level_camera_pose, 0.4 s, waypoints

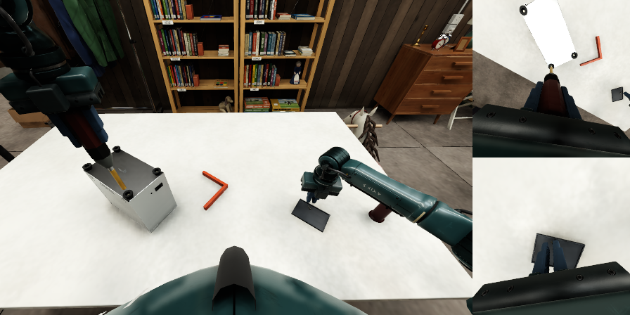R 270 556 374, 1 100 8, 98 1 -19, 9. L -288 217 288, 0 100 0, 94 0 34, 34. Base. Camera 602, 0 69 73, 100 0 0
R567639344501600508598501481009 L428554322500600500594500534034 B500500500

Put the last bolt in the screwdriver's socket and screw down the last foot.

R567643342504591540600500491009 L428554322500600500594500534000
